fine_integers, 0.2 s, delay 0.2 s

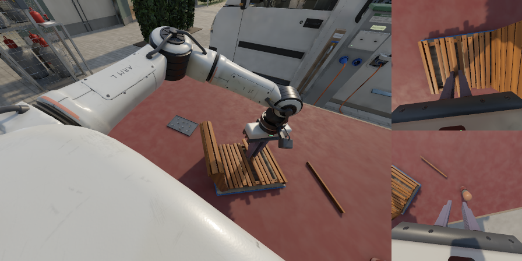R 381 -375 259, 0 0 -100, -34 -94 0, 32. L 485 14 70, 0 1 -100, -67 74 0, 12. Base. Head 35 50. Camera 133 44 537, 53 37 -77, 57 -82 0
38060,-37515,25908,-30937,5423,5,3245,48461,1439,6970,-11337,29262,89,1249,0,0,0,6097,8722

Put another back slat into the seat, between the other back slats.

38044,-37509,25843,-30938,5423,27,3245,48090,1204,6374,-11152,29400,38,880,-17,2,0,6094,8722
